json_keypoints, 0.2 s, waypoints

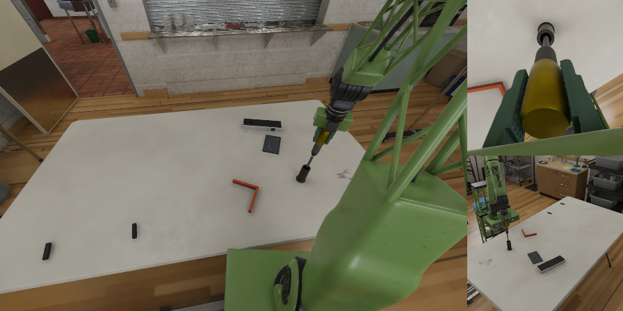R 542 -130 264, 6 -1 -100, -28 -96 0, 34. Base. Head 2 48. Camera 19 197 747, 67 2 -74, 3 -100 0
{"arm": {"points": [534.6, -128.0, 383.4, 549.4, -103.7, 263.7, 534.1, -155.4, 263.5]}, "base": [0.0, 0.0, 0.000], "head": [0.034, 0.836]}

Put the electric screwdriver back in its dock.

{"arm": {"points": [534.5, -128.1, 384.4, 548.0, -108.1, 264.7, 535.3, -150.9, 264.5]}}
